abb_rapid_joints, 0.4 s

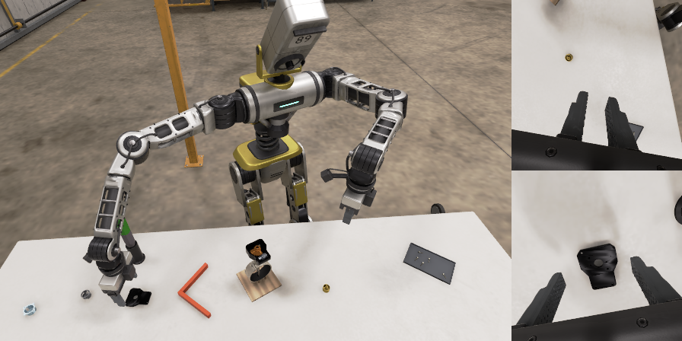R joints 87 84 -127 58 -66 57 88, 289 -668 66, 0 -1 -100, -86 51 0, 82. L joints 100 1 -96 61 -77 91 -88, 501 -29 283, -4 -1 -100, -54 84 1, 23. Torso joints 446. Base. Camera 896 -496 944, -69 32 -65, 44 90 -3
T_ROB_R: MoveAbsJ [87.0,84.1,-127.0,57.7,-66.3,56.9,87.7], vmax, fine, tool0;
T_ROB_R: g_MoveTo 81.6;
T_ROB_L: MoveAbsJ [99.8,1.3,-96.1,61.0,-76.8,90.6,-88.1], vmax, fine, tool0;
T_ROB_L: g_MoveTo 23.2;
Set_torso [445.9];
Set_base [0.0,0.0,0.0];

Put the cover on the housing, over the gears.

T_ROB_R: MoveAbsJ [85.9,83.4,-127.2,57.1,-65.1,56.0,87.3], vmax, fine, tool0;
